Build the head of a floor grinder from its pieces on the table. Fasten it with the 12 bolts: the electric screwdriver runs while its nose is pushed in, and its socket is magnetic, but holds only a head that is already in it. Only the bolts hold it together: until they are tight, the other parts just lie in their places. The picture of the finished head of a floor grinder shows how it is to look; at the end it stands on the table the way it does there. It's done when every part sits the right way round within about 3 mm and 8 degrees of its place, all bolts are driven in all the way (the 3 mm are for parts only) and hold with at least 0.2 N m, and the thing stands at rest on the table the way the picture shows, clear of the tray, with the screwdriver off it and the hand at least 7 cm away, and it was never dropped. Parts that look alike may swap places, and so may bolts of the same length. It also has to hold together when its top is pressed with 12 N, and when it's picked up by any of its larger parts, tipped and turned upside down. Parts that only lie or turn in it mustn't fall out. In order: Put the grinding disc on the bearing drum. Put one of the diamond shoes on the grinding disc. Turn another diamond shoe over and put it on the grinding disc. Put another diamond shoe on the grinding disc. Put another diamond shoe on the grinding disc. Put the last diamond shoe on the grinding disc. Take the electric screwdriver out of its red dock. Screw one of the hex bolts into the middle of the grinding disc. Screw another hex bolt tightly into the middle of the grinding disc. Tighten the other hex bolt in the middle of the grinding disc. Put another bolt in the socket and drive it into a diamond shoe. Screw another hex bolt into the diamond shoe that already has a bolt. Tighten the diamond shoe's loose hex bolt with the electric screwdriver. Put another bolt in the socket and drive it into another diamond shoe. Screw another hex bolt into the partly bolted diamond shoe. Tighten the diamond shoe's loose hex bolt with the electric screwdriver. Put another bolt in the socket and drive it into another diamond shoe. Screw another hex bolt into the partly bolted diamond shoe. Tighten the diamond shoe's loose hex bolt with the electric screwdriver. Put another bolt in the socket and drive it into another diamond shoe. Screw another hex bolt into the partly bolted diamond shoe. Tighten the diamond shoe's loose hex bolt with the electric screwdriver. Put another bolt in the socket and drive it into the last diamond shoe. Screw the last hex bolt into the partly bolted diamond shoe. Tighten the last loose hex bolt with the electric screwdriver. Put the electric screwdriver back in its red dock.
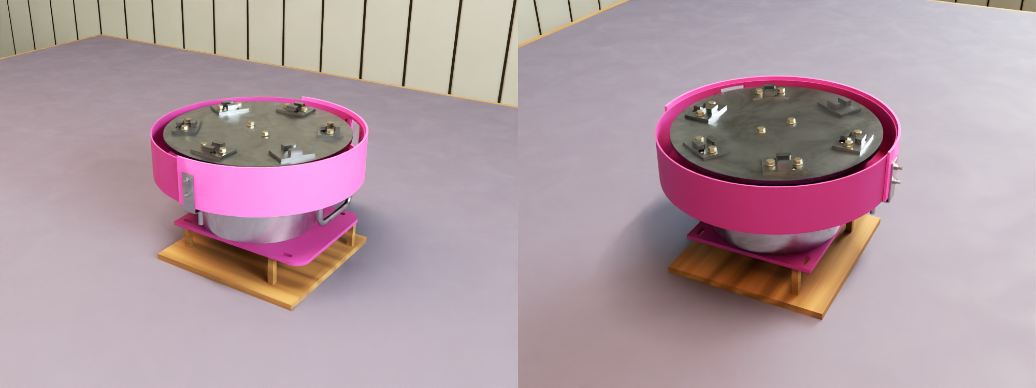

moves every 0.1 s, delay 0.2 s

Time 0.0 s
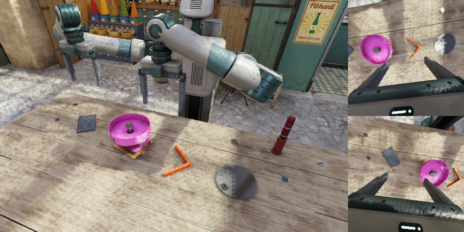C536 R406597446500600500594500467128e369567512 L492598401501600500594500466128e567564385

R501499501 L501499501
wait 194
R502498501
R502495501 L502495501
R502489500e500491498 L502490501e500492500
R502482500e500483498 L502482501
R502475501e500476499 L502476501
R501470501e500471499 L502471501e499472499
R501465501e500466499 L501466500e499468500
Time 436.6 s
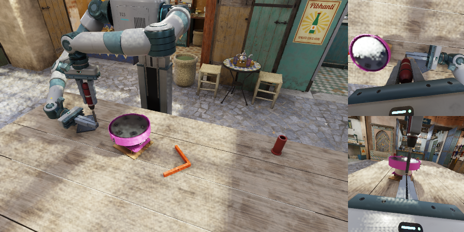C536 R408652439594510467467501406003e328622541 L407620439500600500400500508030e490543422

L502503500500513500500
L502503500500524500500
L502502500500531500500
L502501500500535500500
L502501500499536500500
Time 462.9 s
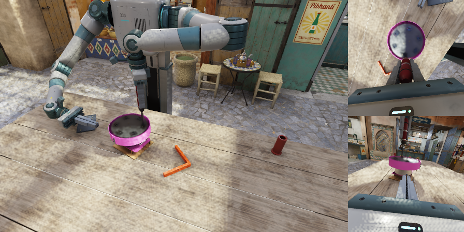C536 R407652439594510467467501406003e326622541 L467614429500600501474499596030e551539429

hold
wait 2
L500502501
hold
hold
L500502501
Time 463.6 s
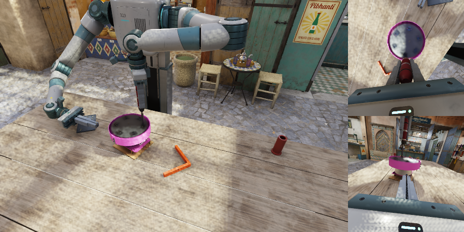C536 R408652439594510467467501406003e326622541 L467614429500600501474499596030e551539429

hold
L500503501
hold
hold
hold
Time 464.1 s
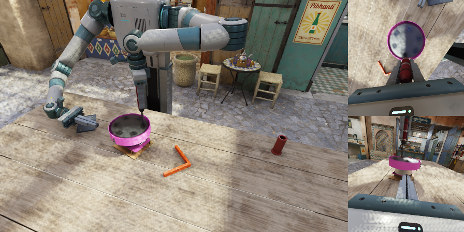C536 R407652439594510467467501406003e326622541 L467615429500600501474499596030e551539429

hold
hold
hold
hold
hold
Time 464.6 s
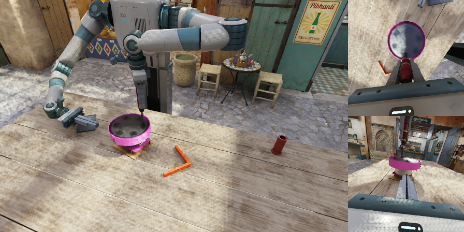C536 R408652439594510467467501406003e326622541 L467615429500600501474499596030e551539429

L500502501
hold
hold
L500502501
L500503501
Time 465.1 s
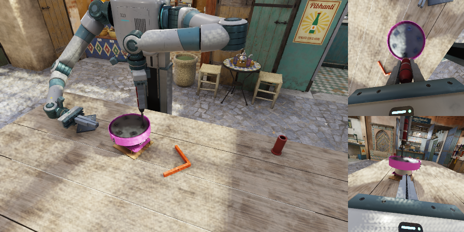C536 R408652439594510467467501406003e326622541 L467615429500600501473499596030e551539429

hold
L500504501
hold
L500504501
hold
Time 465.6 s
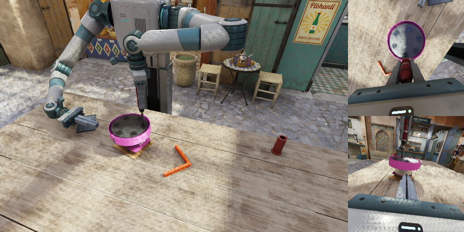C536 R408652439594510467467501406003e326622541 L467615429500600501474499596030e551539429

L500504501
hold
hold
hold
hold
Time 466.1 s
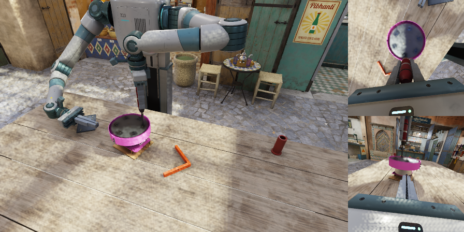C536 R408652439594510467467501406003e326622541 L467615429500600501474499596030e551540429

hold
hold
hold
hold
hold
